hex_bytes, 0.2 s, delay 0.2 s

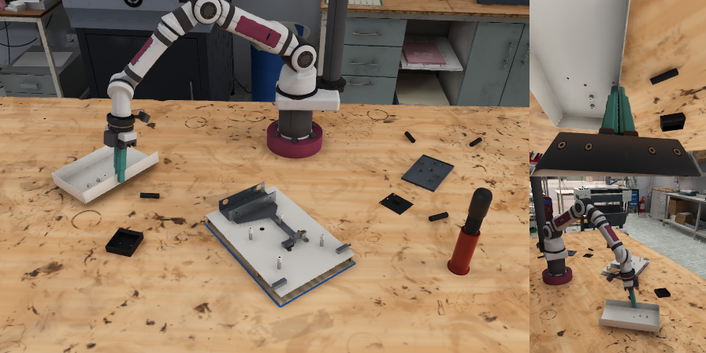R -383 775 1043, -14 97 -19, 78 -1 -62, 0. Camera 815, 0 60 80, 100 0 0

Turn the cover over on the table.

7F685D6D676C897905FFF
